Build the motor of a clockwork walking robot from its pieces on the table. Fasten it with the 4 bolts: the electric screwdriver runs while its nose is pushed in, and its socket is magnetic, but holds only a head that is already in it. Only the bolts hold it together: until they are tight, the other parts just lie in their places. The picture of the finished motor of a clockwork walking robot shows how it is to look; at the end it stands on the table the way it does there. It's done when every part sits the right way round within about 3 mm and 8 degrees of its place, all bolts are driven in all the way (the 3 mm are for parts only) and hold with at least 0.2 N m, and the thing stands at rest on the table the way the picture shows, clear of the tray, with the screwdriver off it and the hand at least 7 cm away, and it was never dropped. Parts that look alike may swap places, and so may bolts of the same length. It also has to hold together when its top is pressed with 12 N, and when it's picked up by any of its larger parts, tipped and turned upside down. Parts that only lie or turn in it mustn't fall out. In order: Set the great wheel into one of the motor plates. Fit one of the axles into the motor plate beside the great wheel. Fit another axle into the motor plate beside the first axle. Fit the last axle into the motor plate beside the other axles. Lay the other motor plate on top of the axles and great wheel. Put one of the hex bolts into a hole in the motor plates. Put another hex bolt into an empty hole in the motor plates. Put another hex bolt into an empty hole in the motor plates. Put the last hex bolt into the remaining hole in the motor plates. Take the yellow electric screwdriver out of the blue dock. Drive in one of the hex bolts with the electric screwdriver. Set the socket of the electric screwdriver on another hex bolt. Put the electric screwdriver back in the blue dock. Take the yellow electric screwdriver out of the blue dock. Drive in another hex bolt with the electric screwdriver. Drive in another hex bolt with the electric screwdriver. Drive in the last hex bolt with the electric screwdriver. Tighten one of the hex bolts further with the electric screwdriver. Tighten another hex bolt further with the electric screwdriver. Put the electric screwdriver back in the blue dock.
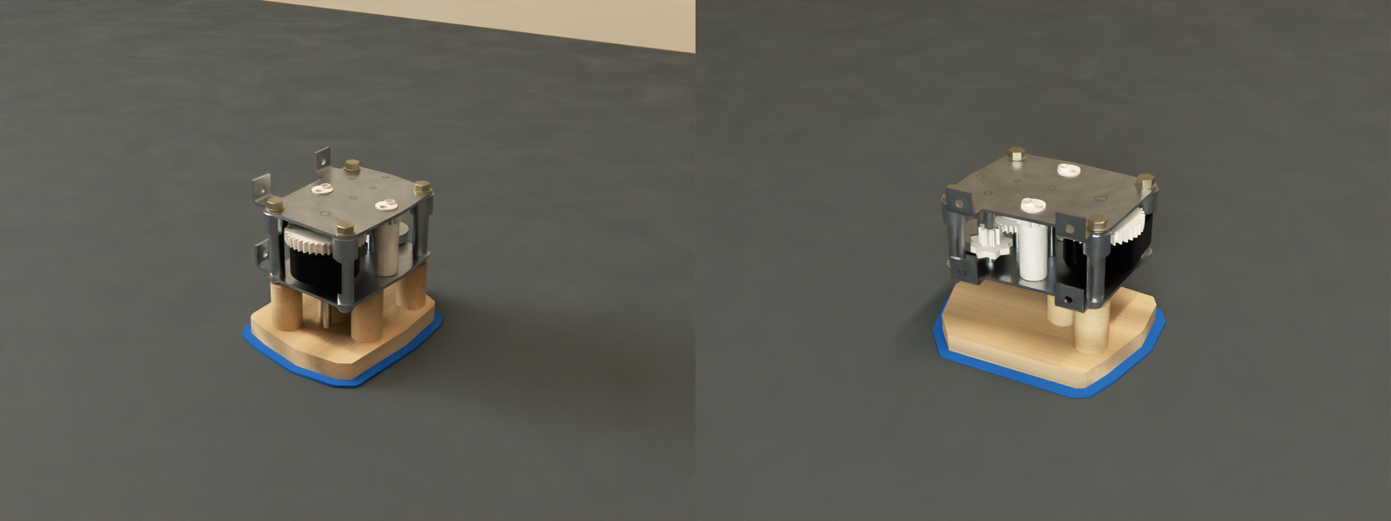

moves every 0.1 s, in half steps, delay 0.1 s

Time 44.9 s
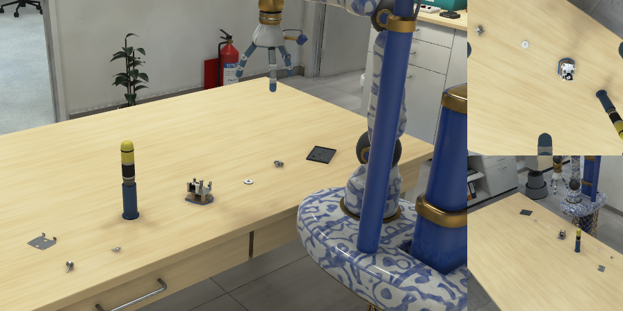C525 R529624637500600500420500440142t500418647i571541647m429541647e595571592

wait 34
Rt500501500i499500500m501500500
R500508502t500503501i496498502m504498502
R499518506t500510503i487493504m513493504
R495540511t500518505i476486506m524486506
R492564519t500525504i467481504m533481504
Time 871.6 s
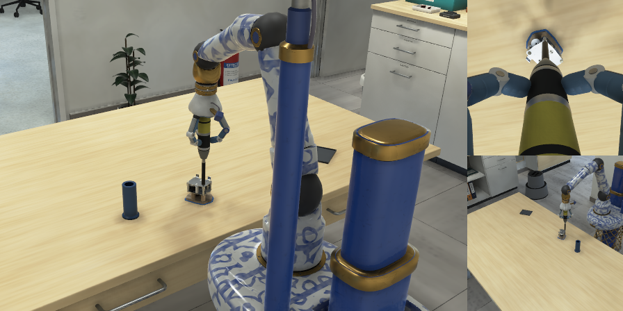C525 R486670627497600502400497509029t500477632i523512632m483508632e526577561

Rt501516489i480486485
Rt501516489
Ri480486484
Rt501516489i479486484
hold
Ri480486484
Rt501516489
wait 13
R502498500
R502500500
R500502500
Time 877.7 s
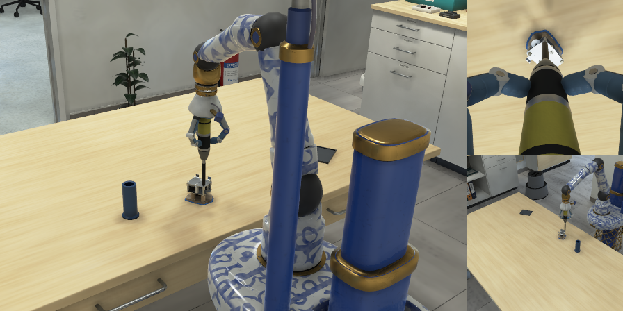C525 R487670627497600502400497509029t500477632i523512632m483508632e526577561

Rt501516489
Rt501516489
Rt501516489
Rt501516489
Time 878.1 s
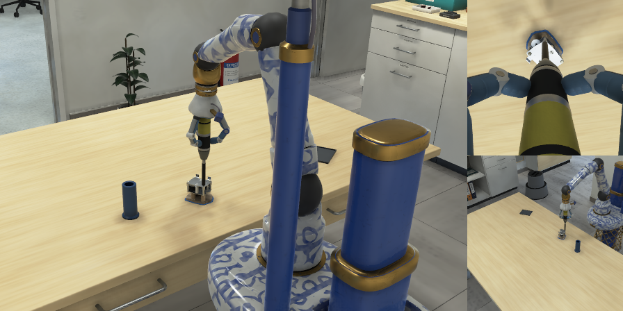C525 R487670627497600502400497509029t500477632i523512632m483508632e526577561

Rt501516489
Rt501516489
Rt501516489
Rt501516489
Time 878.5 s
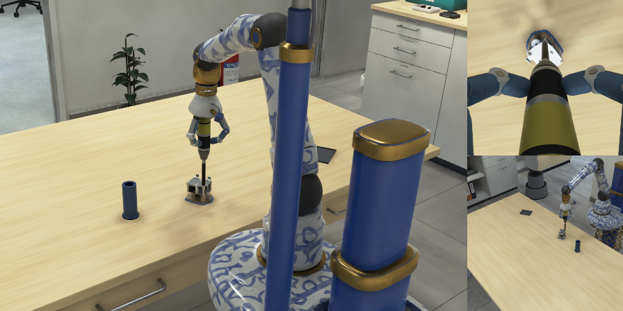C525 R487670627497600502400497509029t500477632i523512632m483508632e526577561

Rt501516489
Rt501516489
Rt501516489
Rt501516489
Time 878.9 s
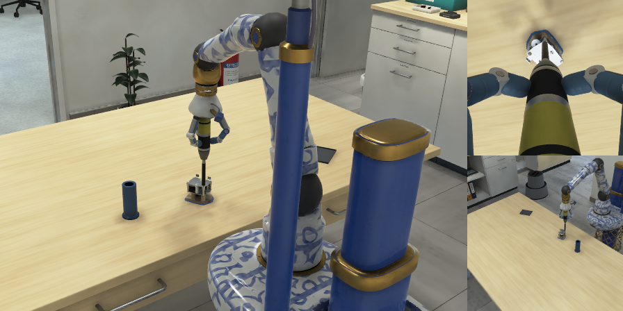C525 R487670627497600502400497509029t500477632i523512632m483508632e526577561

Rt501516489
Rt501516489
Rt501516489
Rt501516489
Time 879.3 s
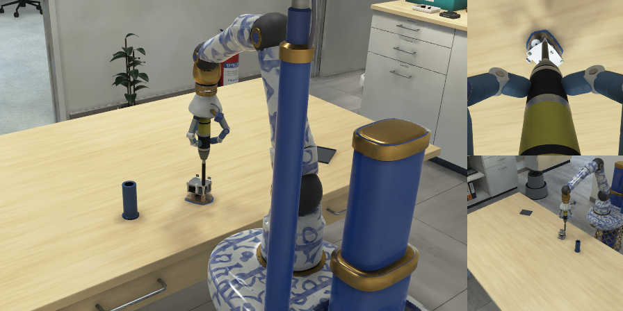C525 R487670627497600502400497509029t500477632i523512632m483508632e526577561

Rt501516489
R498500498t501516489
Rt501516489
Rt501516489
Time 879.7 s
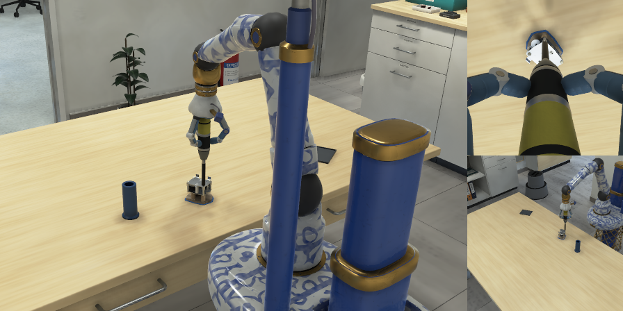C525 R486670627497600502400497509029t500477632i523512632m483508632e526577560

Rt501516489i479485483
Rt501516489
Rt501516489m516493489
Rt501516489i479486484
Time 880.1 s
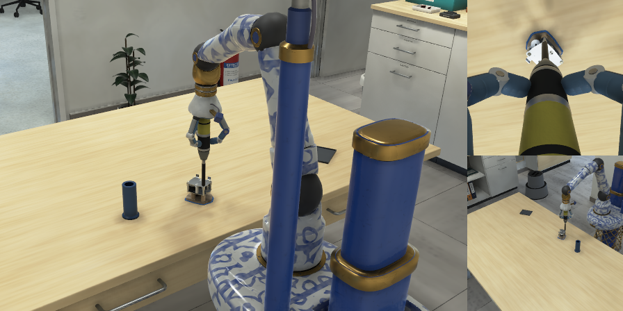C525 R486670627497600503400497509029t500477632i523512632m483508632e526577560

Rt501516489
Rt501516489
Rt501516489
Rt501516489
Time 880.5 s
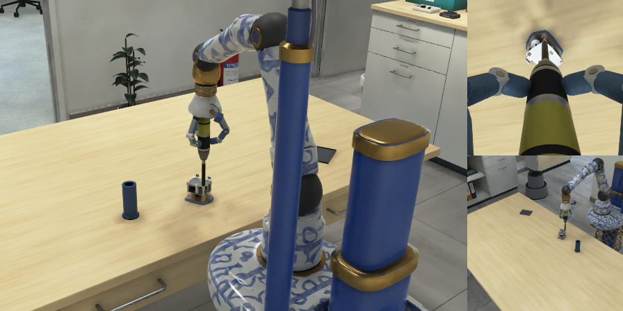C525 R486670627498600503400497509029t500477632i523512632m483508632e526577560

Rt501516489
Rt501516489
Rt501516489
Rt501516489
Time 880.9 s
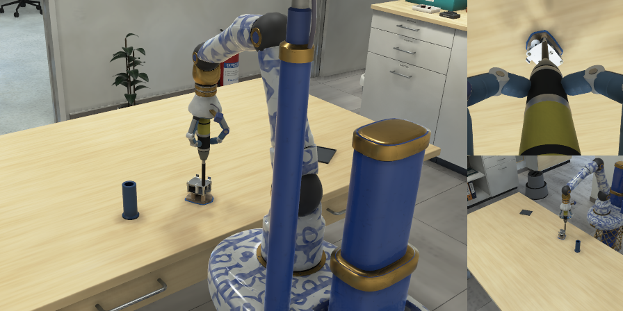C525 R486670627498600503400497509029t500477632i523512632m483508632e526577560

Rt501516489
Rt501516489
Rt501516489
Rt501516489
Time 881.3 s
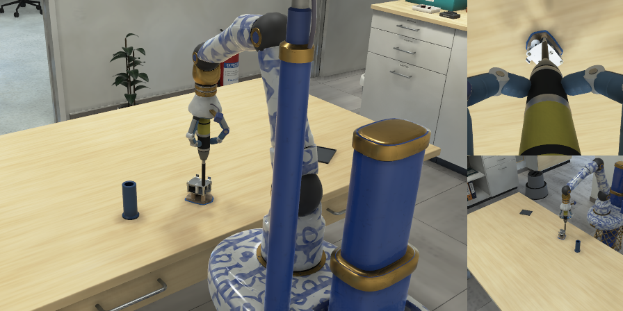C525 R486670627498600503400497509029t500477632i523512632m483508632e526577560

Rt501516489
Rt501516489i479485484
Rt501516489
Rt501516489
Rt501516489
Rt501516489
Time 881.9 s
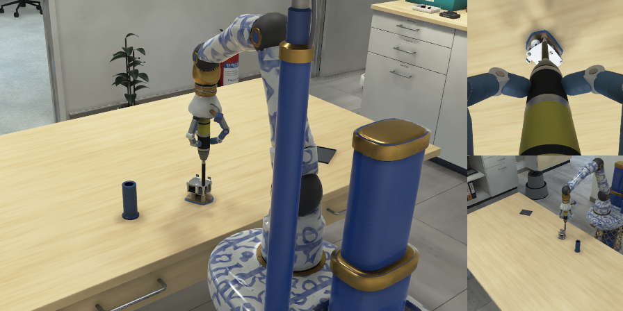C525 R486670627498600503400497509029t500477632i523512632m483508632e526577560

Rt501516489
Rt501516489
Rt501516489
Rt501516489
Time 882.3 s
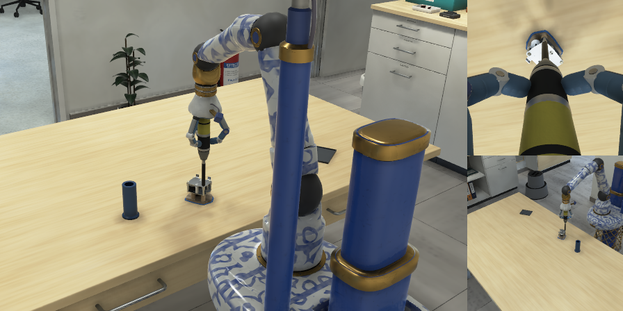C525 R486670627498600503400497509029t500477632i523512632m483508632e526577560

R500500500t501516489
R500504500t501516489
R500506500t501516489
R500506500t501516489i480486484
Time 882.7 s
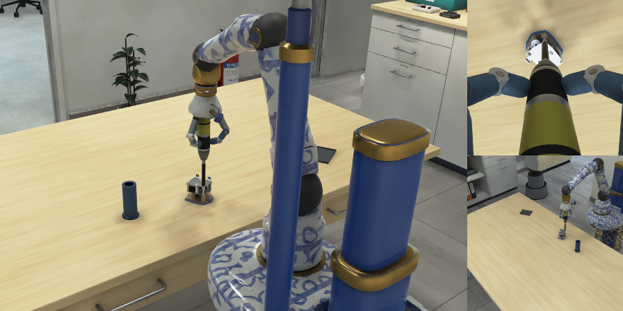C525 R486671627497600503400497509029t500477632i523512632m483508632e526577561

R500506500t501516489
R500508500t501516489
Rt501516489i480486485
Rt501516489
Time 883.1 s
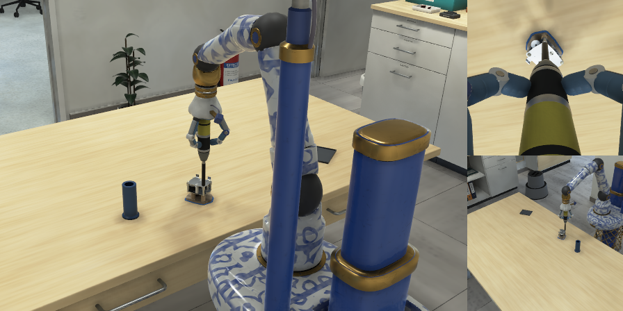C525 R486671627497600503400497509029t500477632i523512632m483508632e526577561

Rt501516489
Rt501516489
Rt501516489
Rt501516489
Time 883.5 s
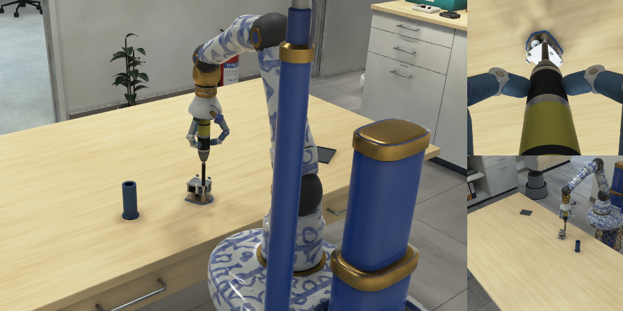C525 R486671627497600503400497509029t500477632i523512632m483508632e526577561

Rt501516489
Rt501516489
R500502498t501516489
R500500498t501516489
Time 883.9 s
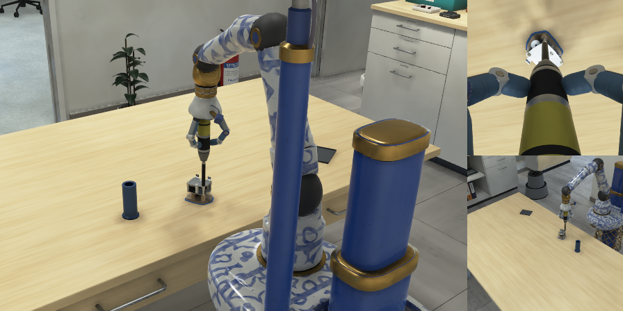C525 R486671627497600503400497509029t500477632i523512632m483508632e526577561

R500498500
R500496500t501516489i480486484
Rt501516489
Rt501516489
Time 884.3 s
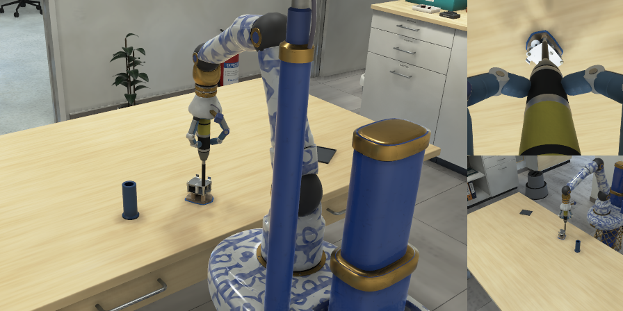C525 R486671627497600503400497509029t500477632i523512632m483508632e526577560

Rt501516489
Rt501516489
Rt501516489
Rt501516489
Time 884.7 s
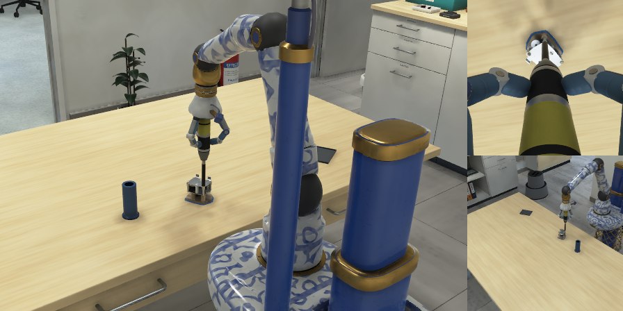C525 R487671627497600503400497509029t500477632i523512632m483508632e526577560

Rt501516489
Rt501516489
Rt501516489
Rt501516489
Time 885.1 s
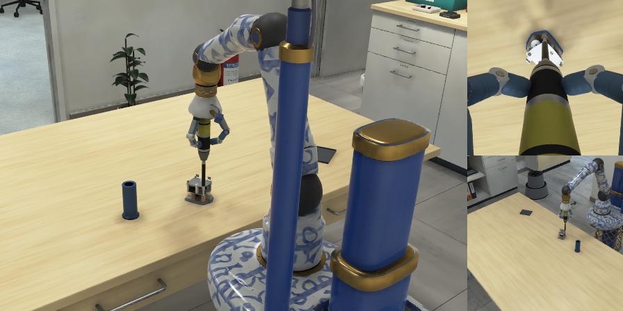C525 R487671627497600503400497509029t500477632i523512632m483508632e526577560

Rt501516489
Rt501516489
Rt501516489
Rt501516489
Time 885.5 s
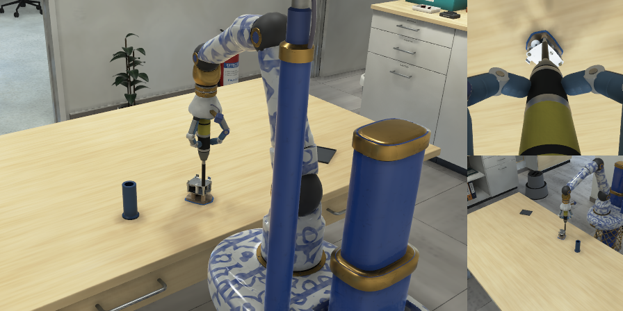C525 R487671627497600503400497509029t500477632i523512632m483508632e526577560

Rt501516489
Rt501516489
Rt501516489
Rt501516489
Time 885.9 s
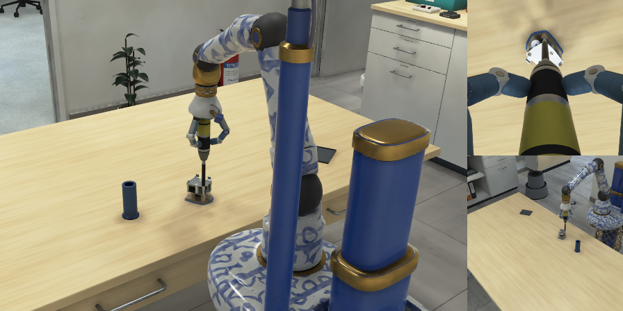C525 R486671627497600503400497509029t500477632i523512632m483508632e526577560

Rt501516489
Rt501516489
Rt501516489
Rt501516489
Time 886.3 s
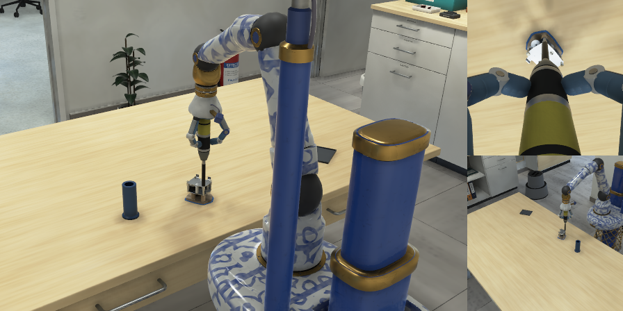C525 R487671627497600503400497509029t500477632i523512632m483508632e526577560

Rt501516489
Rt501516489
Rt501516489
Rt501516489
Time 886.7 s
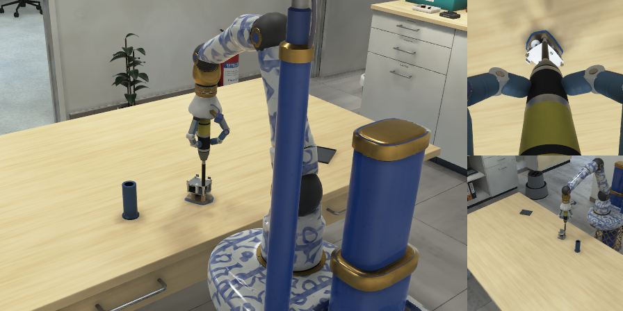C525 R487671627497600503400497509029t500477632i523512632m483508632e526577560

Rt501516489
Rt501516489
R500502500t501516489
R500508500t501516489
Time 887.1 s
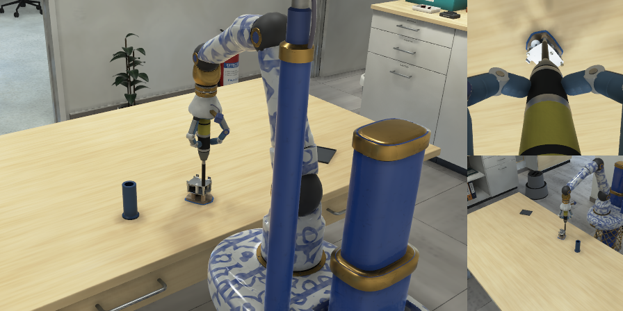C525 R486671627497600503400497509029t500477632i523512632m483508632e526577560

R500514500t501516489
Rt501516489i480486485
Rt501516489
Ri481486486
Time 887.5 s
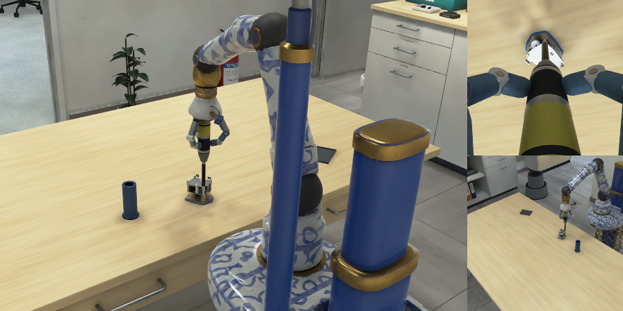C525 R487672627497600503400497509029t500477632i523512632m483508632e526577561

R500510500
R500518498t501516489i480486485
R500522498i481487486
Rt500515491i479490486m520490484
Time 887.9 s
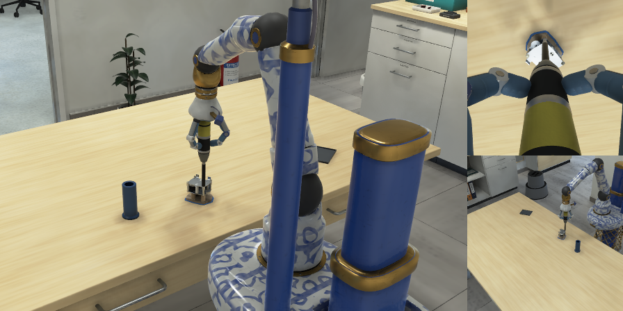C525 R487672627497600503400497509029t500477631i523512631m483509632e526577561

hold
hold
hold
hold
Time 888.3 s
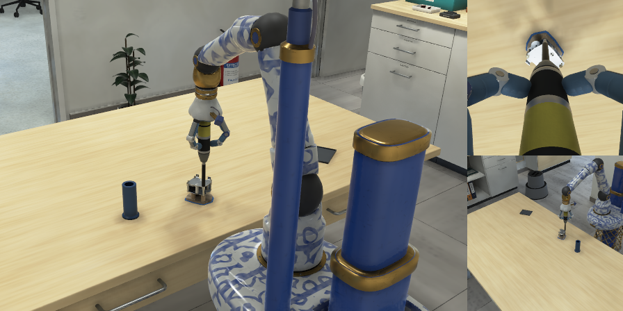C525 R487672627497600503400497509029t500477631i523512631m483509631e525577561

R498520500
hold
hold
hold
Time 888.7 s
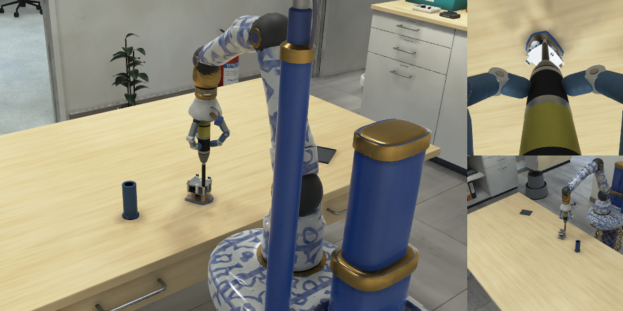C525 R487672627498600503400497509029t500477631i523512631m483509631e525577561

hold
Rm518488485
hold
hold
